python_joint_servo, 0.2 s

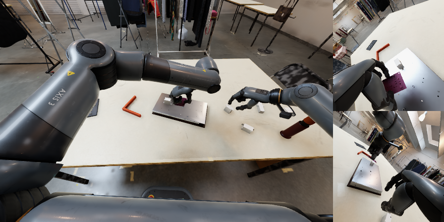R joints -8 75 11 116 110 -51 -39, 519 -327 129, 22 26 -94, 60 72 34, 15, tips 16 24 124, 26 69 125, 6 44 75, -13 40 66. L joints 101 19 -92 84 95 -102 160, 540 -55 111, -5 -12 -99, -18 -98 12, 22, tips 18 -19 108, 26 -71 109, 6 -44 70, -13 -40 62. Torso joints 548. Base. Camera 127 3 538, 64 2 -77, 4 -100 0
right.servo_j([-0.132, 1.303, 0.194, 2.017, 1.926, -0.897, -0.686])
right.gripper.move(0.015)
right.move_thumb(0.016, 0.024, 0.124)
right.move_index(0.026, 0.069, 0.125)
right.move_middle(0.006, 0.044, 0.075)
right.move_ring(-0.013, 0.040, 0.066)
left.servo_j([1.764, 0.338, -1.599, 1.462, 1.666, -1.775, 2.798])
left.gripper.move(0.022)
left.move_thumb(0.018, -0.019, 0.108)
left.move_index(0.026, -0.071, 0.109)
left.move_middle(0.006, -0.044, 0.070)
left.move_ring(-0.013, -0.040, 0.062)
torso.move(0.548)
base.move(0.000, 0.000, 0.000)

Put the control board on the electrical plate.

right.servo_j([-0.131, 1.305, 0.198, 2.018, 1.929, -0.899, -0.684])
right.gripper.move(0.016)
right.move_index(0.025, 0.069, 0.125)
right.move_middle(0.006, 0.044, 0.074)
left.servo_j([1.819, 0.196, -1.677, 1.330, 1.712, -1.786, 2.830])
left.gripper.move(0.020)
left.move_thumb(0.018, -0.019, 0.107)
left.move_index(0.026, -0.068, 0.109)
torso.move(0.545)
